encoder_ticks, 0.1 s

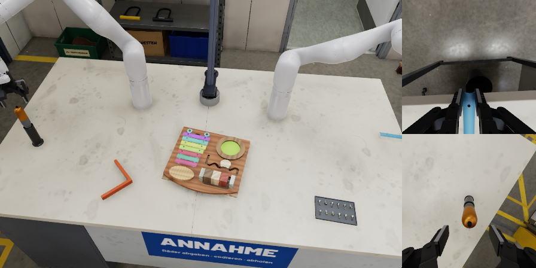R joints -72 33 -32 78 17 74 66, 360 -736 248, 0 0 -100, 45 -90 0, 70. L joints -74 58 15 69 -15 58 4, 154 918 19, -1 -5 -100, 100 -6 -1, 21. Camera 1191 87 1103, -65 -7 -75, -11 99 0
1228,2421,1686,2934,2247,2891,2800,70,1207,2708,2217,2827,1879,2709,2091,21

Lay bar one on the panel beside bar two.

1228,2421,1686,2934,2247,2891,2800,70,1210,2688,2219,2838,1882,2717,2091,18
